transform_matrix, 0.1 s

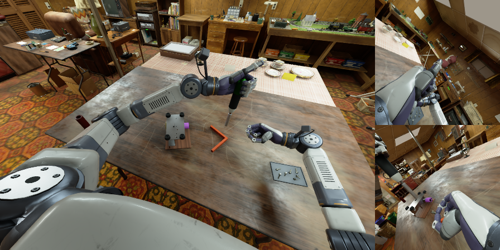R 549 -93 157, -49 80 -34, 85 53 1, 0, tips 18 40 106, 19 53 108, 6 45 63, -10 43 56, -22 42 51. L 531 -54 414, -26 -97 -2, -97 26 0, 0, tips 65 -95 79, 22 -36 65, 5 -34 68, -11 -34 68, -28 -43 74. Base. Head 22 49. Camera 122 29 648, 60 24 -76, 37 -93 0
right matrix: -0.187 0.849 -0.495 0.549 0.283 0.529 0.800 -0.093 0.941 0.009 -0.339 0.157; gripper: 0.000; thumb: 0.018 0.040 0.106; index: 0.019 0.053 0.108; middle: 0.006 0.045 0.063; ring: -0.010 0.043 0.056; little: -0.022 0.042 0.051
left matrix: -0.003 -0.966 -0.260 0.531 -0.020 0.260 -0.965 -0.054 1.000 0.003 -0.020 0.414; gripper: 0.000; thumb: 0.065 -0.095 0.079; index: 0.022 -0.036 0.065; middle: 0.005 -0.034 0.068; ring: -0.011 -0.034 0.068; little: -0.028 -0.043 0.074
base: 0.000 0.000 0.000
head: 0.384 0.862

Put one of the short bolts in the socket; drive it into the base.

right matrix: -0.093 0.892 -0.442 0.547 0.180 0.452 0.874 -0.066 0.979 0.001 -0.203 0.165; thumb: 0.021 0.059 0.094; index: 0.023 0.033 0.092; middle: 0.006 0.044 0.063; little: -0.022 0.042 0.052
left matrix: -0.005 -0.966 -0.260 0.530 -0.026 0.260 -0.965 -0.054 1.000 0.002 -0.026 0.414; thumb: 0.064 -0.096 0.080; index: 0.022 -0.039 0.060; middle: 0.005 -0.038 0.062; ring: -0.011 -0.037 0.063; little: -0.029 -0.042 0.072
head: 0.382 0.862
